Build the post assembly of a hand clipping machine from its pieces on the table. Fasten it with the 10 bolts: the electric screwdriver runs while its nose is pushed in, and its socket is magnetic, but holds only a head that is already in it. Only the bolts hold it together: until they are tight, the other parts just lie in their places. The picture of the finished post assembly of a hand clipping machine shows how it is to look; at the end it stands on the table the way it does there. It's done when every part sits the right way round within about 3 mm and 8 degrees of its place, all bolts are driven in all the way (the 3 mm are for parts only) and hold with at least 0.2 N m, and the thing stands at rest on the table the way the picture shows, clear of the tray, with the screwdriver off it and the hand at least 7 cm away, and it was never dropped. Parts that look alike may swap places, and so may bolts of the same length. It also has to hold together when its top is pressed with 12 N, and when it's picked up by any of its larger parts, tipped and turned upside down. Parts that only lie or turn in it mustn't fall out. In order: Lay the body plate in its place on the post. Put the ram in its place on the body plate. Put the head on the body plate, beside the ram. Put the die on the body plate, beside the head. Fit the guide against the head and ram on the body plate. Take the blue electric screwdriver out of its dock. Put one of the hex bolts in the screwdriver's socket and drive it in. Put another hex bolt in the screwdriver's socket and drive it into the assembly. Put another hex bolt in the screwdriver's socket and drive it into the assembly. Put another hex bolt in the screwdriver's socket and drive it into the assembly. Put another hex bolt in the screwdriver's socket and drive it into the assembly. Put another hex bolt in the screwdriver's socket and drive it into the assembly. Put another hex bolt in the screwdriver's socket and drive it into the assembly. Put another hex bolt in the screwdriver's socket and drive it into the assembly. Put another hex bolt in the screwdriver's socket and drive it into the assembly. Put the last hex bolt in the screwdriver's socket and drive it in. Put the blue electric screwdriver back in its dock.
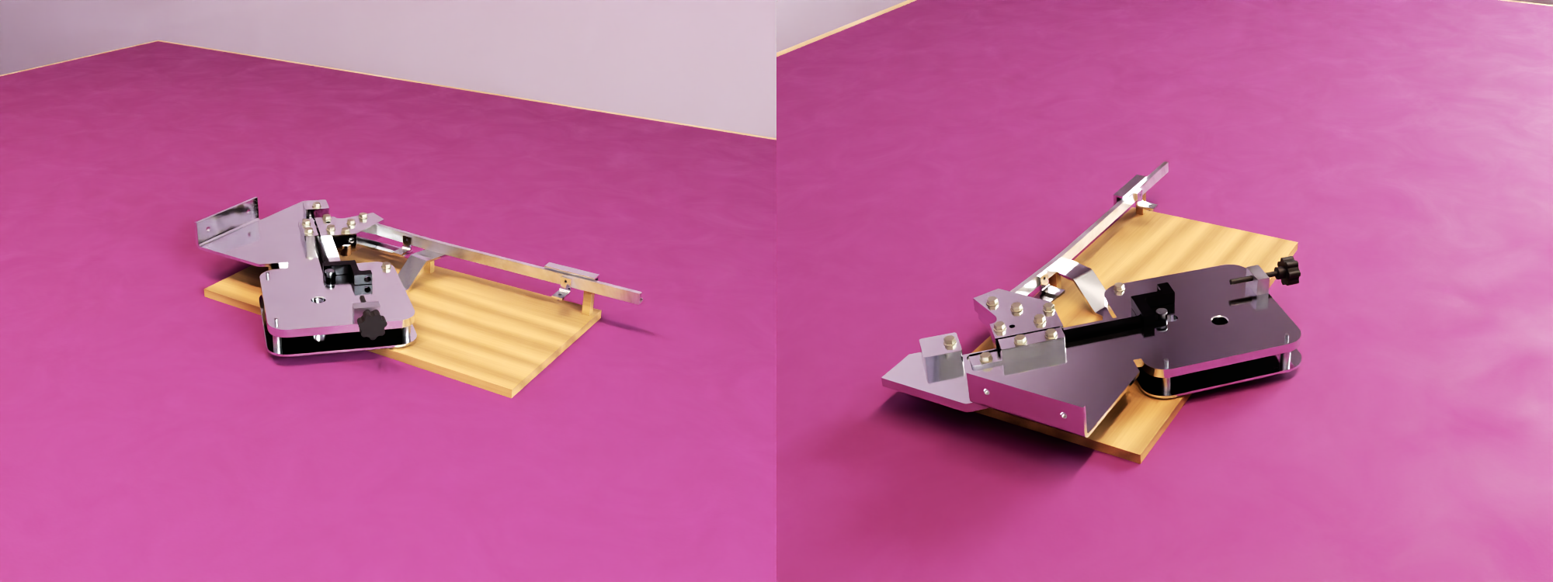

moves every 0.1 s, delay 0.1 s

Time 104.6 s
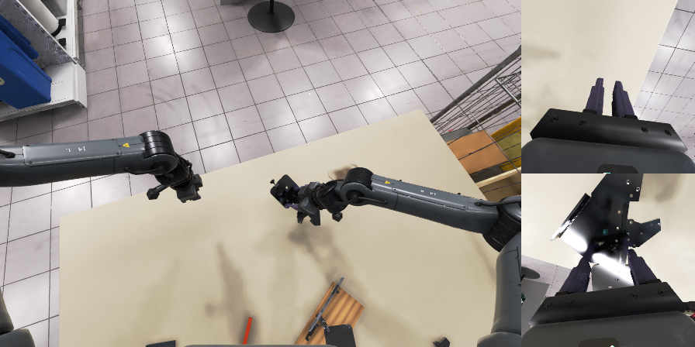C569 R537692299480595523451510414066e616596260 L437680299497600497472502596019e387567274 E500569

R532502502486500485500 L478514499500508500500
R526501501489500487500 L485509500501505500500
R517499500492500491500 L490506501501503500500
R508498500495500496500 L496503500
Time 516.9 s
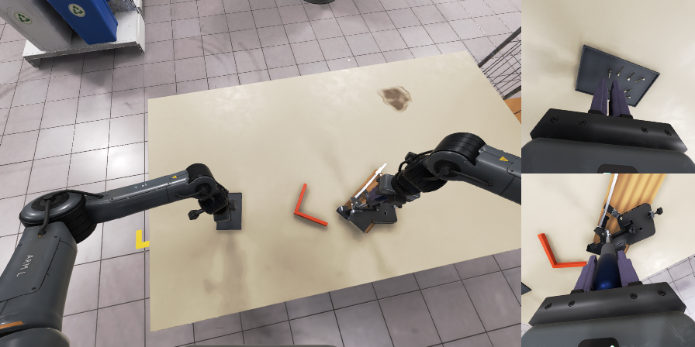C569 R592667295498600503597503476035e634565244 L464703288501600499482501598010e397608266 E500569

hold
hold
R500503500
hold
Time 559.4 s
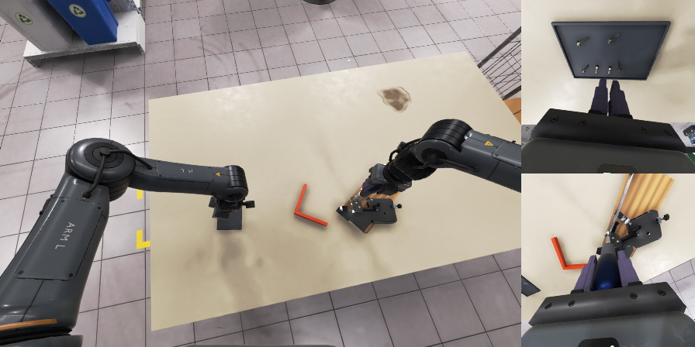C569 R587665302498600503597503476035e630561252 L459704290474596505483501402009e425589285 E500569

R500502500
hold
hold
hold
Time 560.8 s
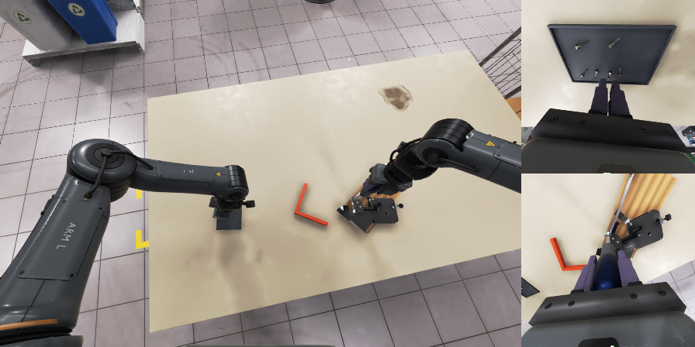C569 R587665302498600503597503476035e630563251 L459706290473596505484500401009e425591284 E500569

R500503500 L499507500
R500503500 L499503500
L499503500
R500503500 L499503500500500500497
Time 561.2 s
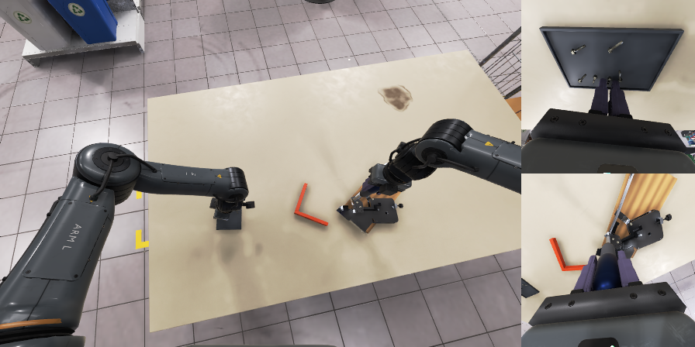C569 R587665302498600503597503476035e630563252 L459709290474596505484501401009e426592284 E500569

hold
hold
R500503500 L499503500500500500507
hold
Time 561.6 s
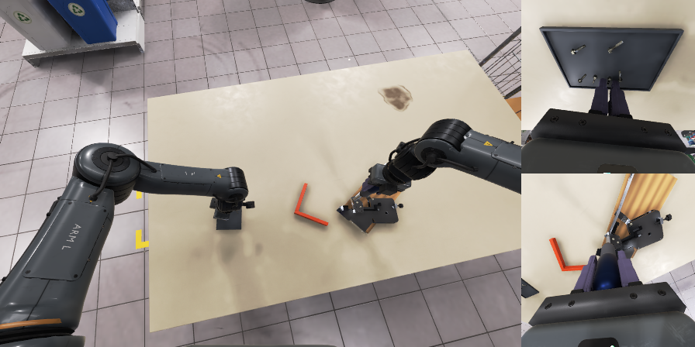C569 R587665302498600503597503476035e630563252 L459709290474596505484500401009e426592284 E500569

L499503498501500500497
R500503499
L499503499500500500497
L499503498499500501497
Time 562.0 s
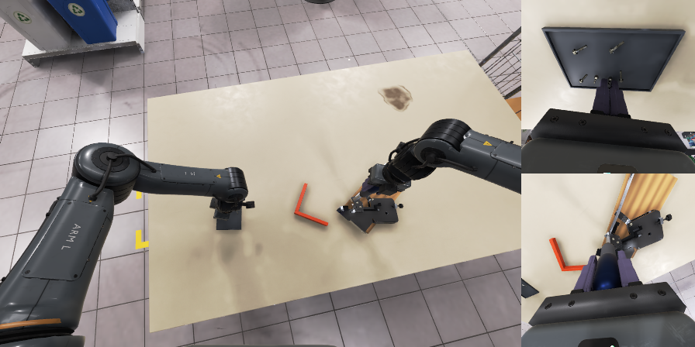C569 R587665302498600503597503476035e630563252 L459709290474596506484501401006e425592284 E500569

hold
hold
R500503500
hold
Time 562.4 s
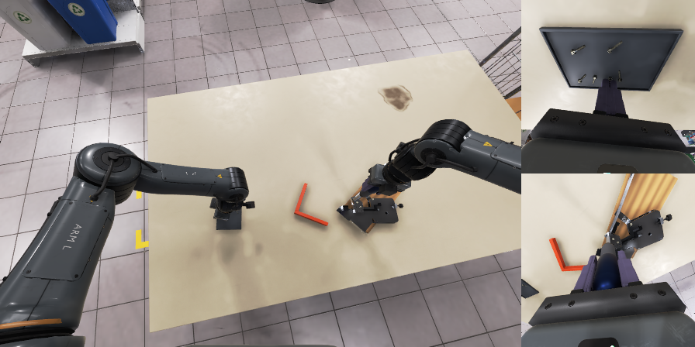C569 R587666302498600503597503476035e630563252 L459709290473596505484500401001e426592284 E500569

hold
hold
R500503500
R500504500
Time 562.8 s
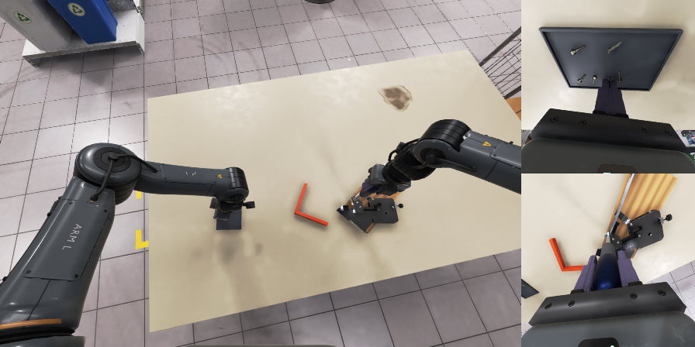C569 R587666302498600503597502476035e630563252 L459709290473596505484500401002e426593284 E500569

hold
hold
hold
hold
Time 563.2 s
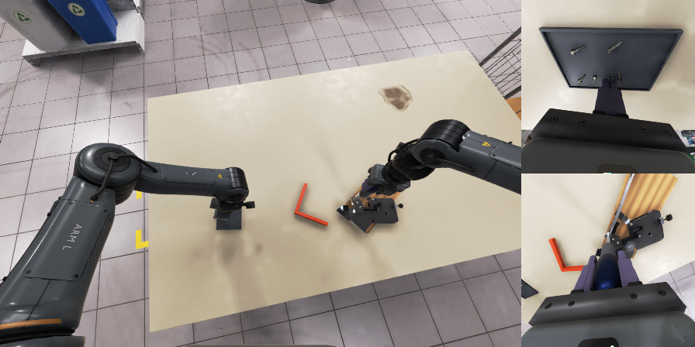C569 R587666302498600503597502476035e629563252 L459709290473596505484500401002e426593284 E500569

R500504500
hold
hold
L500499501500499499500
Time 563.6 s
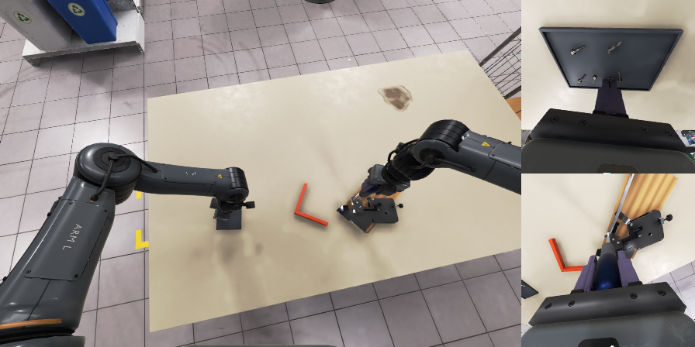C569 R587666302498600503597502476035e629563252 L459709290473596505484500401002e426593284 E500569

L501494501
L507493502500500494500
L516497503498500486500
L520501504497500483500
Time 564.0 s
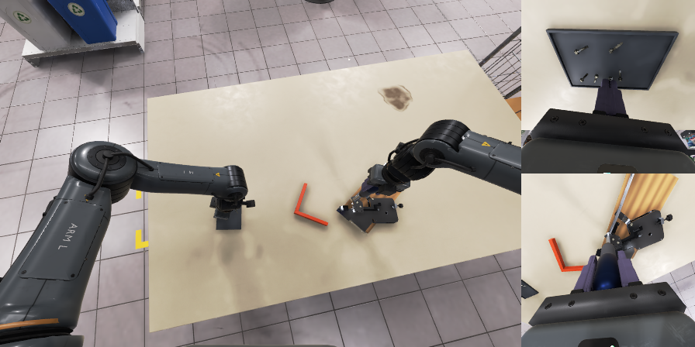C569 R587666302498600503597503476035e629563252 L461707290477597504485501401002e423591284 E500569

L521503504497500483500
L516505503498500487500
R501504499 L506508501
L501508500
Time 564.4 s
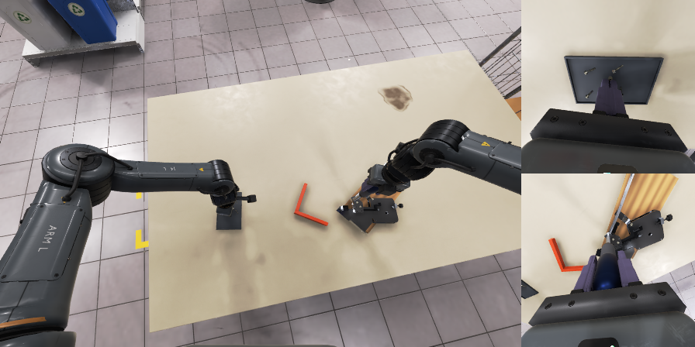C569 R587666302498600503597502476035e629563252 L469708292500600500485500401002e415591282 E500569

L500506500
R500503500 L500506500
R500504500
L499503500
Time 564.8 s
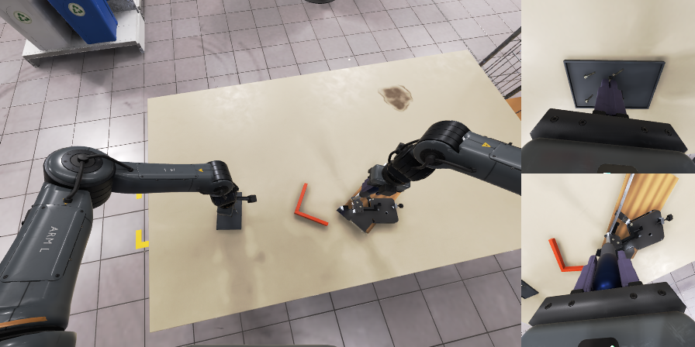C569 R587666302498600503597503476035e630563252 L469709292501600500485500401002e415592282 E500569

L499499500
L500489500501500499500
L501476500501499497500
L505476500503496488500
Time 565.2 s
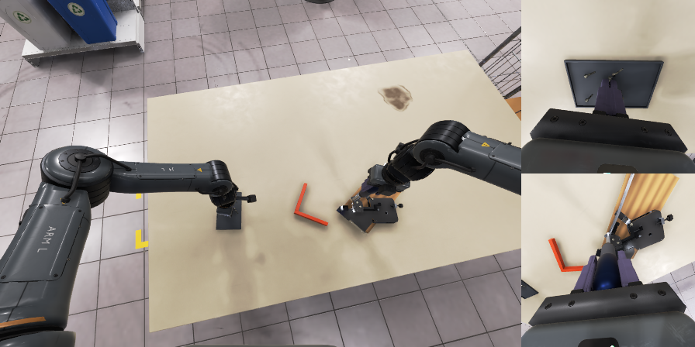C569 R587666302498600503597503476035e630563252 L469707292502600501485501401002e413591282 E500569

R500503500 L512484501505493476500
L515492500506492468500
L517495501506491465500
L517495502505491465500
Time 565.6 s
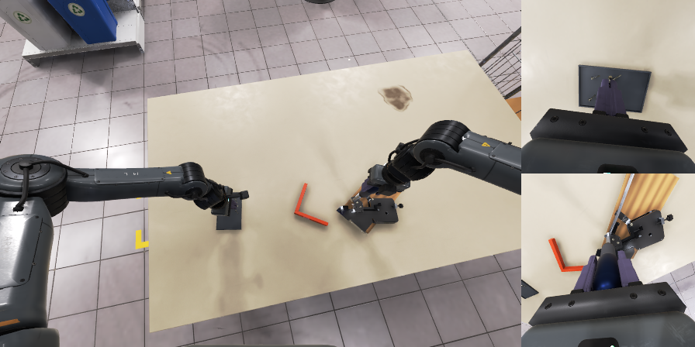C569 R587667302498600503597503476035e630563252 L474699292532594508495510401002e394589274 E500569

L516494503504492464500
L515493503503492463500
L514493502502493463500
L513492501502494463500
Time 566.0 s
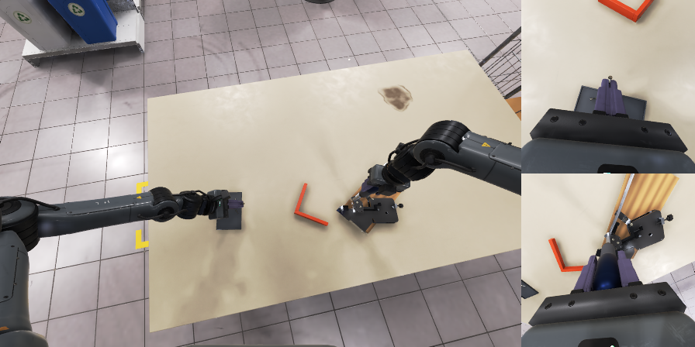C569 R587667302498600503597503476035e630563252 L480696293574565520515513402002e380599258 E500569

L512492501502496463500
L515497501501497468500
L520503503500498475500
L520507503500499484500
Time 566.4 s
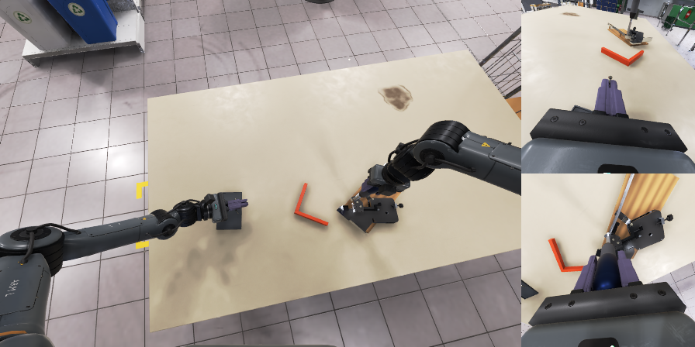C569 R587667302498600503597503476035e630563252 L485693294594520526526503403002e384616248 E500569

L516508503
L508505503
L502502502
hold
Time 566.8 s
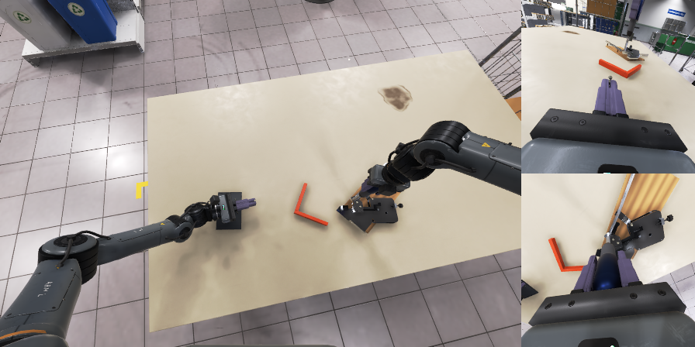C569 R587667302498600503597503476035e630564252 L492696296596506527527500404002e394625246 E500569

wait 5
L500500500
hold
hold
R500499500
R500494500
R500487501
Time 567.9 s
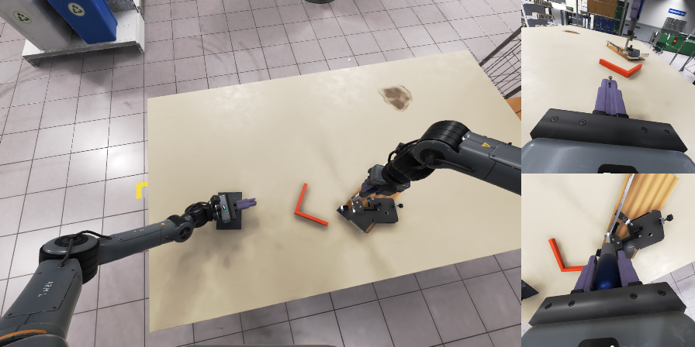C569 R587666302498600503597503476035e630563252 L492696296596507527527500404002e394625246 E500569

R500478501
R493474500500499500500
R484473498500497500500
R471480498500495500500
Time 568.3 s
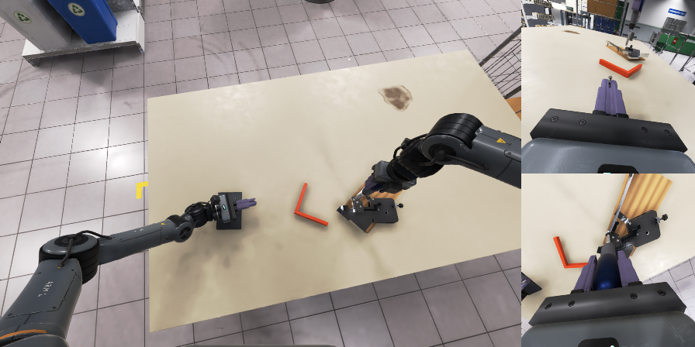C569 R586658302498600504597503476035e631561250 L492696296596507527527500404002e394625246 E500569

R461490498500494500500e484492522
R454496498500493500500
R452497499500493501500
R452496499499493501500
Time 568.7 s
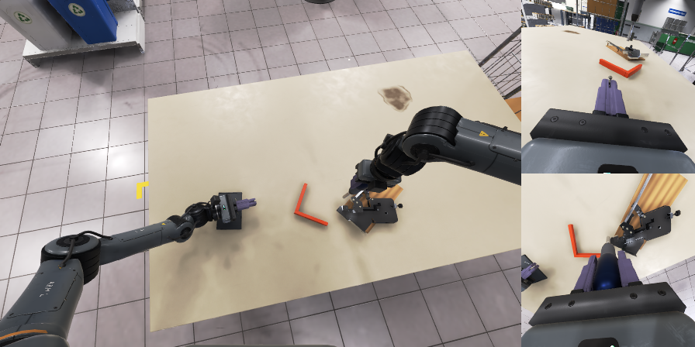C569 R570654301498600504599503485035e624559258 L492697296596507527527500404002e394626246 E500569

R453495499500492500500e469495529
R452494500500492500500
R452493499500493500500
R452493498500493500500e463495524
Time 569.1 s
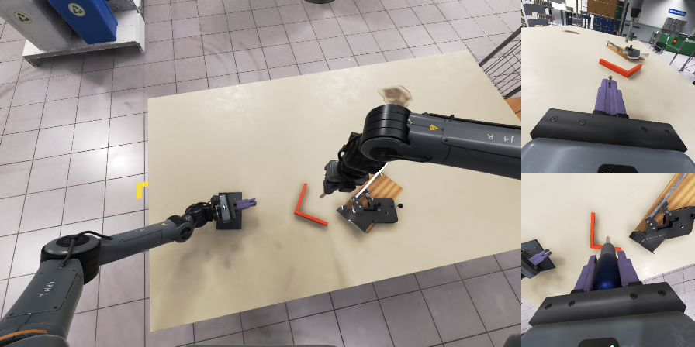C569 R548652301497600503600503497035e611557271 L492697296596507527527500404002e394626246 E500569

R452493498500493501500e459486522 Le500500503
R454495498500493501500e458485520
R456495499500492500500 Le502499500
R456498496500492500500
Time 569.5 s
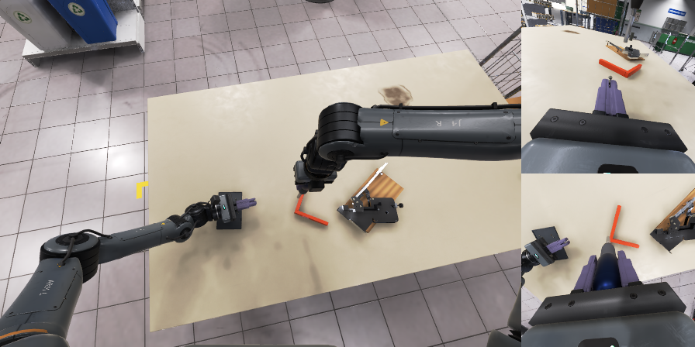C569 R527649299496600503600503507035e594552281 L492697296596507527527500404002e394625247 E500569

R453497494500493500500
R452496496500493500500e456497511
R453496498500493501500
R457497498501493501500
